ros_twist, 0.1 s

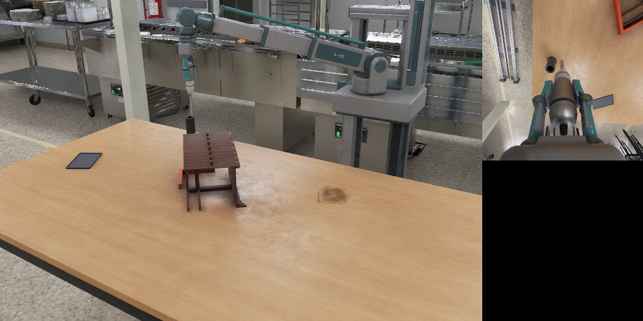R 661 -534 301, 5 2 -100, 98 21 5, 34. Base. Camera 2148 689 763, -76 -51 -40, -54 84 -3

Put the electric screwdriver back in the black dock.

twist: {linear: {x: -0.028, y: -0.034, z: -0.119}, angular: {x: -0.07, y: 0.05, z: -0.04}}
gripper: {position: 0.000}
cmd_vel: {linear: {x: 0.000, y: 0.000}, angular: {z: 0.00}}
